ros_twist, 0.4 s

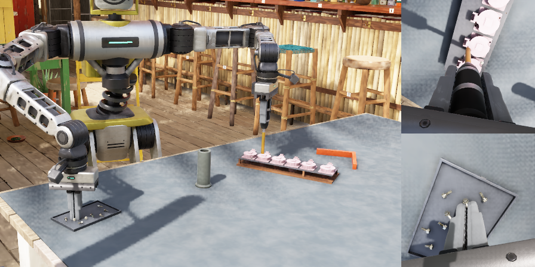R 518 -223 15, 0 0 -100, -42 -91 0, 2. L 312 418 160, 0 1 -100, 70 -71 0, 30. Base. Camera 1734 -404 589, -88 37 -29, 38 92 2

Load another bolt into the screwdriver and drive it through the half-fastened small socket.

right_twist: {linear: {x: 0.000, y: 0.000, z: 0.000}, angular: {x: 0.00, y: 0.00, z: 0.00}}
right_gripper: {position: 0.000}
left_twist: {linear: {x: -0.002, y: 0.003, z: -0.015}, angular: {x: 0.00, y: 0.00, z: 0.00}}
left_gripper: {position: 0.000}
cmd_vel: {linear: {x: 0.000, y: 0.000}, angular: {z: 0.000}}
